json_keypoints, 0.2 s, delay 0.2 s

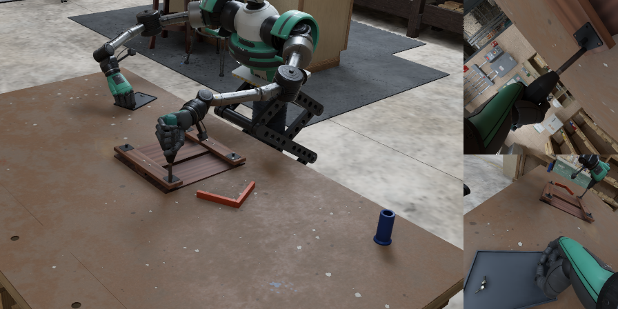R 553 -166 759, -22 3 -97, 18 98 -1, 0, tips 18 37 106, 18 57 108, 6 44 74, -10 40 66, -21 39 59. L 829 466 932, 56 82 -10, -80 57 20, 0, tips 37 -65 102, 20 -35 72, 6 -34 71, -9 -29 69, -21 -28 68. Base. Camera 1723 1672 1714, -60 -65 -47, -75 66 5
{"right": {"points": [580.3, -169.0, 875.4, 551.6, -175.3, 758.7, 555.1, -155.7, 758.4], "thumb": [17.8, 36.8, 105.9], "index": [18.4, 57.4, 107.8], "middle": [6.5, 43.8, 74.1], "ring": [-10.2, 39.9, 66.2], "little": [-21.0, 39.3, 59.2]}, "left": {"points": [762.0, 367.4, 944.4, 820.8, 471.9, 933.8, 836.8, 460.6, 929.8], "thumb": [36.6, -65.2, 102.0], "index": [19.7, -35.4, 71.8], "middle": [5.7, -33.8, 71.5], "ring": [-8.8, -28.8, 68.6], "little": [-21.0, -27.7, 67.5]}, "base": [0.0, 0.0, 0.000]}

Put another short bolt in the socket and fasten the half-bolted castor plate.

{"right": {"points": [581.1, -171.5, 871.8, 552.1, -178.3, 755.1, 555.7, -158.2, 754.8], "thumb": [17.8, 36.9, 105.9], "index": [18.3, 57.2, 108.0], "middle": [6.4, 43.9, 74.3], "ring": [-10.3, 39.8, 66.2], "little": [-21.5, 39.4, 58.4]}, "left": {"points": [762.3, 366.4, 937.8, 821.0, 471.1, 927.4, 837.0, 459.8, 923.3], "thumb": [33.7, -71.6, 98.1], "index": [21.4, -43.5, 51.8], "middle": [6.2, -43.8, 54.5], "ring": [-8.8, -39.8, 49.6], "little": [-22.8, -40.7, 46.7]}}
